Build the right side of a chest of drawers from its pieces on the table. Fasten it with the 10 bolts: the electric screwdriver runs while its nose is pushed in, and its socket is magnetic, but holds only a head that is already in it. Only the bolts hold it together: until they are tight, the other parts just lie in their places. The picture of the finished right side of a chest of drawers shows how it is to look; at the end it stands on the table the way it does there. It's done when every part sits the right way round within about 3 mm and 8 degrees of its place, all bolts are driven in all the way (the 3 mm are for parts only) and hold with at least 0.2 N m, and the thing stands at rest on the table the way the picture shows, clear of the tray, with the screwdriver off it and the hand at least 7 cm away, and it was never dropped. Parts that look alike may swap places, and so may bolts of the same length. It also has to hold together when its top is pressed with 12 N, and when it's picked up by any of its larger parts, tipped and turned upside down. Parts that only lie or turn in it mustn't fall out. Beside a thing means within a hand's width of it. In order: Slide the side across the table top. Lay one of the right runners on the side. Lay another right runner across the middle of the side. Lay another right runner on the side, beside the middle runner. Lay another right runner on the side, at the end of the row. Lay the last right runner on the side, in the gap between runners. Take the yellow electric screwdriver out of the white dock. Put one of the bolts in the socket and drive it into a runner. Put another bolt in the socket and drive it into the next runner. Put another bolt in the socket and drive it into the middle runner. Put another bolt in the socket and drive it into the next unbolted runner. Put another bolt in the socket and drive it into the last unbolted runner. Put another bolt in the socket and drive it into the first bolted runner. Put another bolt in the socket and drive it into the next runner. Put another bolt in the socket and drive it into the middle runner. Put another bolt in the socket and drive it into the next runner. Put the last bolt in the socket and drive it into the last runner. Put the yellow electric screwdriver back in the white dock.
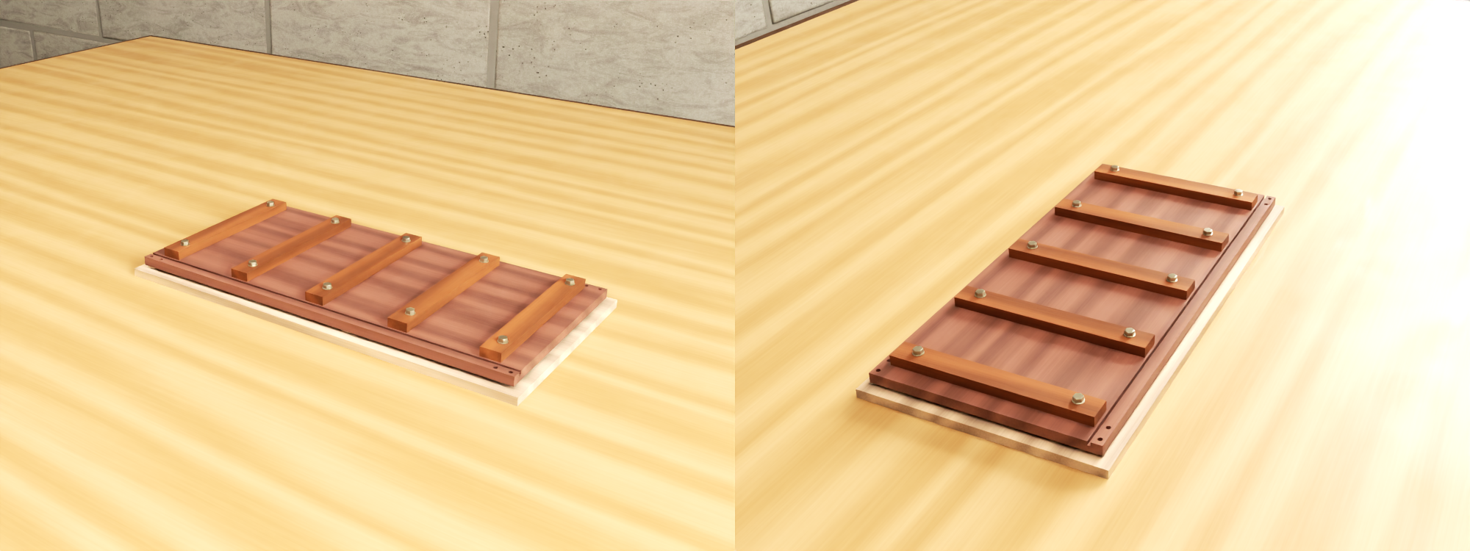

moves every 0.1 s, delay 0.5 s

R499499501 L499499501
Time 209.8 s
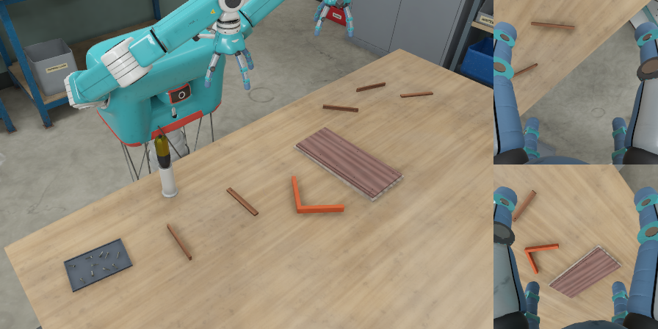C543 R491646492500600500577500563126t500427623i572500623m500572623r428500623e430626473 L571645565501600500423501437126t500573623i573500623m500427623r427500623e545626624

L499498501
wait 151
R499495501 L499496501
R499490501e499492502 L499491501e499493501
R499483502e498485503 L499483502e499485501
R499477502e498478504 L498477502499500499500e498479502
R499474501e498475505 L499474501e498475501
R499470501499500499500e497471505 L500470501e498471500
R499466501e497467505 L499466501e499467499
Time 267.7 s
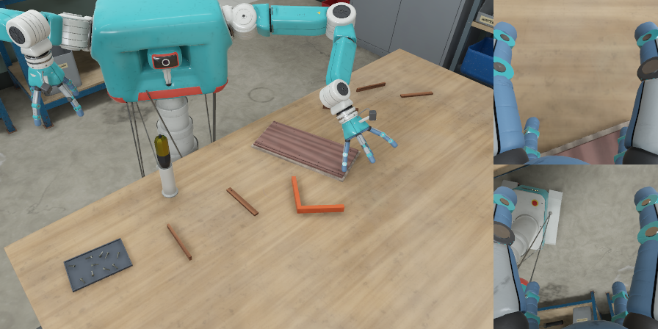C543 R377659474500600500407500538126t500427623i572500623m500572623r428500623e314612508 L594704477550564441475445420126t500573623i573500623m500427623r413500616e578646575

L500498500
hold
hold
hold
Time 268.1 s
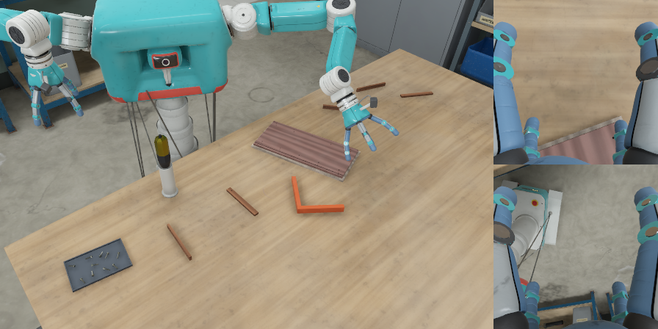C543 R377659474500600500407500538126t500427623i572500623m500572623r428500623e314612508 L593696478550564441475446420126t500573623i573500623m500427623r424500622e578641578

hold
hold
hold
hold
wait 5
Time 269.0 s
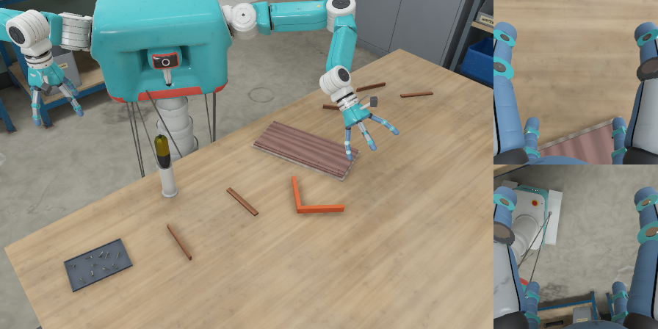C543 R377659474500600500407500538126t500427623i572500623m500572623r428500623e314612508 L593695478550564441475446420126t500573623i573500623m500427623r427500623e578641578

hold
hold
hold
hold
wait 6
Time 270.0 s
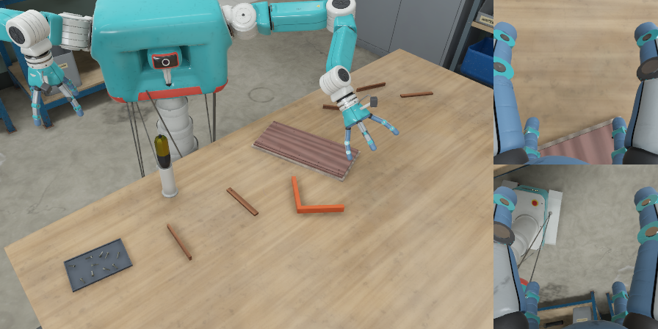C543 R377659474500600500407500538126t500427623i572500623m500572623r428500623e314612508 L593695478550564441475446420126t500573623i573500623m500427623r427500623e578641578

hold
hold
hold
hold
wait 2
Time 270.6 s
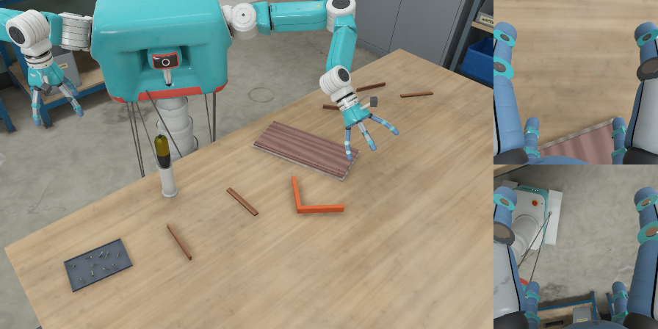C543 R377659474500600500407500538126t500427623i572500623m500572623r428500623e314612508 L593695478550564441475446420126t500573623i573500623m500427623r427500623e578641578

hold
hold
hold
hold
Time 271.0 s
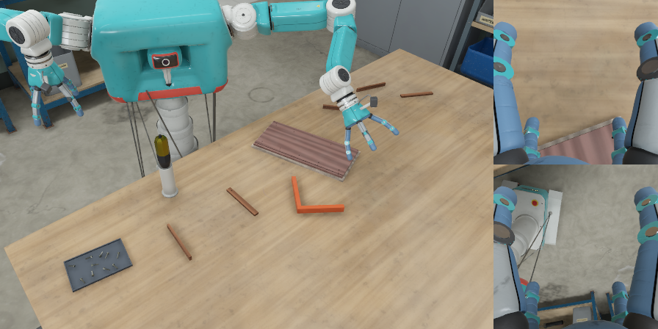C543 R377659474500600500407500538126t500427623i572500623m500572623r428500623e314612508 L593695478550564441475446420126t500573623i573500623m500427623r427500623e578641578

hold
hold
hold
hold
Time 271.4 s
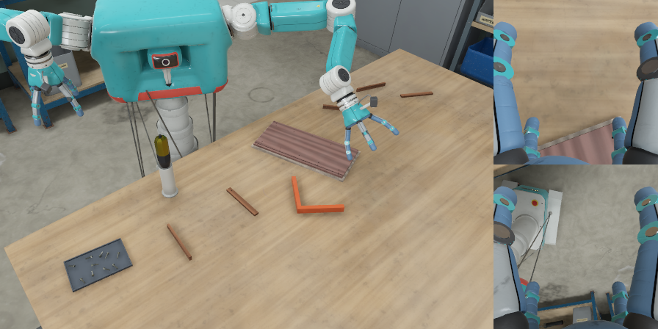C543 R377659474500600500407500538126t500427623i572500623m500572623r428500623e314612508 L593695478550564441475446420126t500573623i573500623m500427623r427500623e578641578

hold
hold
hold
hold
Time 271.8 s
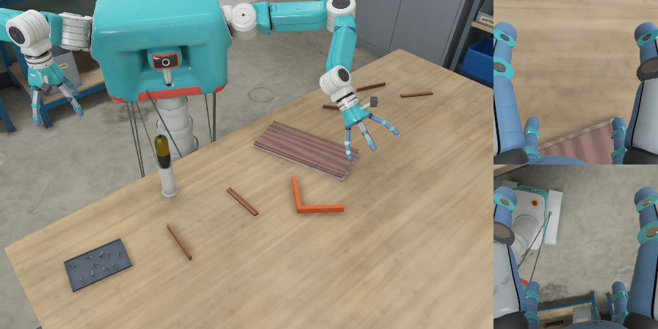C543 R377659474500600500407500538126t500427623i572500623m500572623r428500623e314612508 L593695478550564441475446420126t500573623i573500623m500427623r427500623e578641578

hold
hold
hold
hold
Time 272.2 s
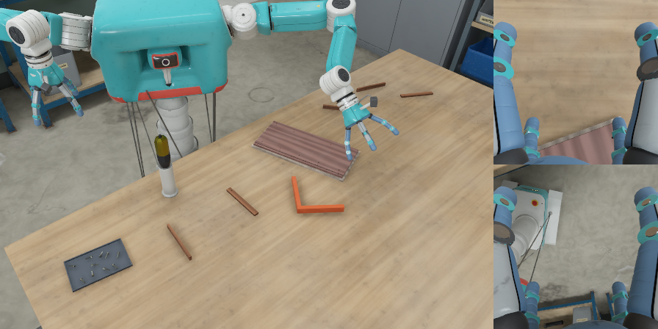C543 R377659474500600500407500538126t500427623i572500623m500572623r428500623e314612508 L593695478550564441475446420126t500573623i573500623m500427623r427500623e578641578

hold
hold
hold
hold
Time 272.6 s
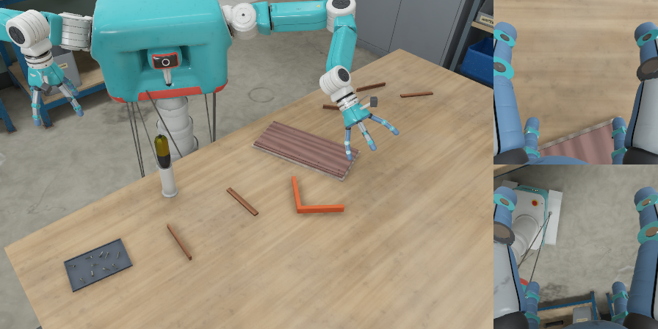C543 R377659474500600500407500538126t500427623i572500623m500572623r428500623e314612508 L593695478550564441475446420126t500573623i573500623m500427623r427500623e578641578

hold
hold
Li505500498r495500498
Li512500494r488500494
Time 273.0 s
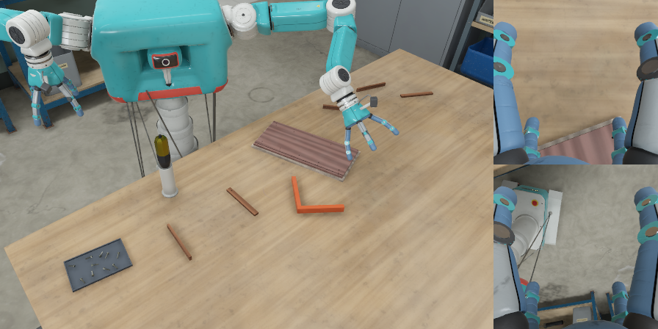C543 R377659474500600500407500538126t500427623i572500623m500572623r428500623e314612508 L593695478550564441475446420126t500573623i573500623m500427623r427500623e578641578

Li516500491r485500492
Lr483500488
Li511500492r486500490
Li510500493r492500494
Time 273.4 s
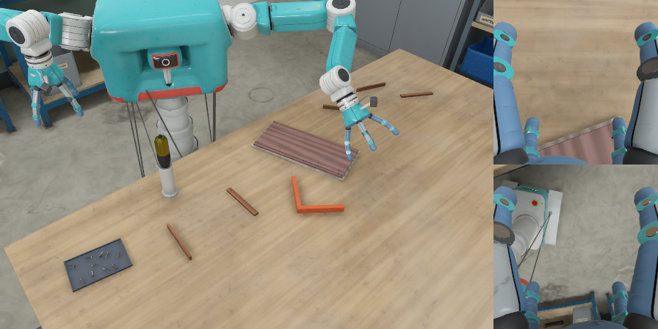C543 R377659474500600500407500538126t500427623i572500623m500572623r428500623e314612508 L593695478550564441475446420126t500573623i573500623m500427623r427500623e578641578

Lr495500496
hold
hold
hold
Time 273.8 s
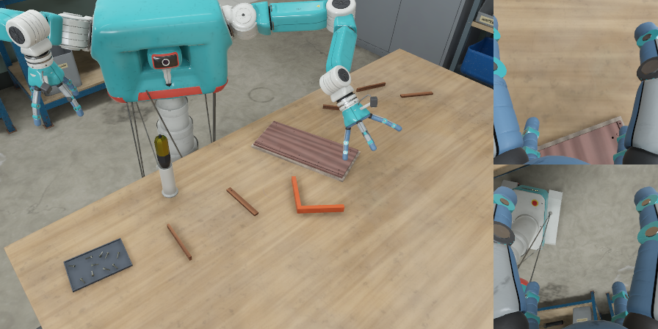C543 R377659474500600500407500538126t500427623i572500623m500572623r428500623e314612508 L593695478550564441475446420126t500573623i587500616m500427623r413500616e578641578

Lt500496500m500504500
L496499499502501500500t500495500m500510500
L491500497504502500500t500492500m500511500
L481501493506503501500t500489500m500511500
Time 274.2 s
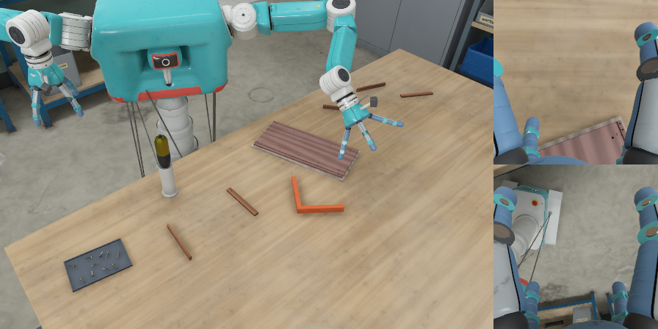C543 R377659474500600500407500538126t500427623i572500623m500572623r428500623e314612508 L593695478550564441475446420126t500573623i596500609m500427623r404500609e578641578

L471502489509504501500t500490500m500511500e498503480
L463503486511506502500t500492500m500511500
L460504486513507502500t500494500m500511500
L458507486514508502500t500495500m500511500
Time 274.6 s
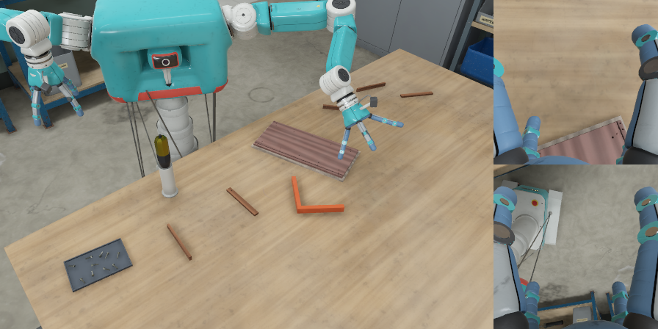C543 R377659474500600500407500538126t500427623i572500623m500572623r428500623e314612508 L592696478549564441474447420124t500569623i595500610m500432624r404500608e578641578

L457505484513509503500t500494500m500511497
L456505484512509503500t500492499m500511493
L456504485512509503500t500492500m500512490
L456504485512509503500t500492498m500512490
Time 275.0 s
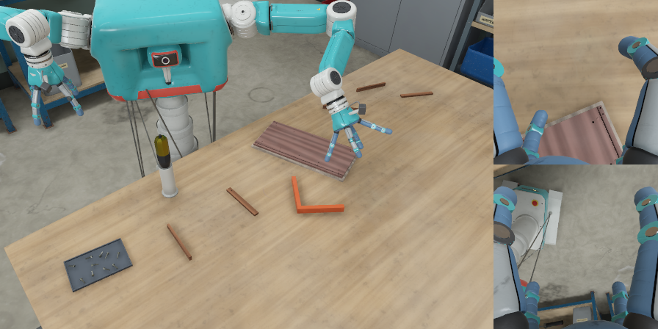C543 R377659474500600500407500538126t500427623i572500623m500572623r428500623e314610508 L581697473545572447470456415098t500557624i595500610m500446624r404500608e577643570

L457504485512509504500t500492497m500511494
L457504485512509504500t500490493m500511497
L456503484511509504500t500488490m500506499
L456503484511510505500t500488491m500506499
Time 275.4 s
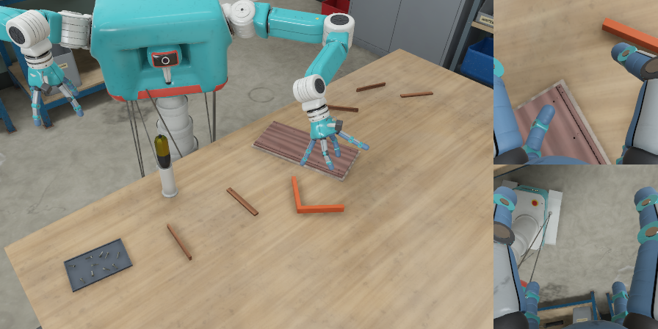C543 R377659474500600500407500538126t500427623i572500623m500572623r428500623e314611508 L562701467536583457460472413077t500550623i595500610m500460621r404500608e573647556

L457504484511510505500t500491495m500503500
L457505484510510505500t500494498
L456505484510510506500t500495500
L456505484510511506500t500495500
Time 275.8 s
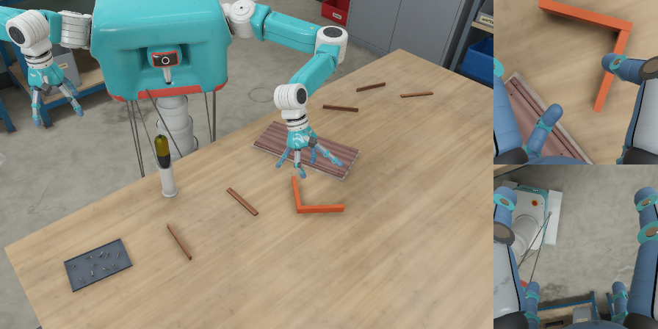C543 R377659474500600500407500538126t500427623i572500623m500572623r428500623e314611508 L544704461526591469450485415052t500538620i595500610m500474612r404500608e565651540

L457505484509511506500
L460506486508510506500
L464508487507508506500
L473509490505506505500
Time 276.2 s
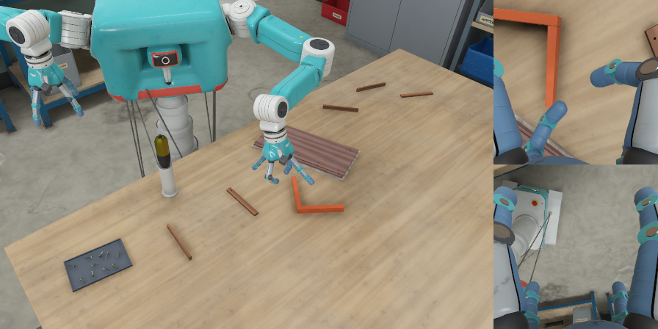C543 R377659474500600500407500538126t500427623i572500623m500572623r428500623e314611508 L524706454516597481438495421034t500526611i595500610m500479611r404500608e553653526

L482510493503505503500
L492508497
L498506499
L501503500500500500500
